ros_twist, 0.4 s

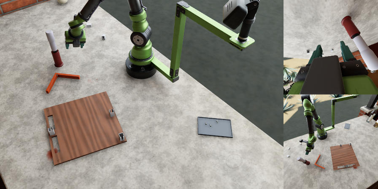R 251 -245 126, -5 -53 -85, 93 -34 16, 62. Camera 659 857 970, -41 -54 -74, -79 61 0

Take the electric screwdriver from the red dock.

twist: {linear: {x: -0.016, y: -0.071, z: 0.051}, angular: {x: 0.80, y: -0.36, z: -0.39}}
gripper: {position: 0.062}
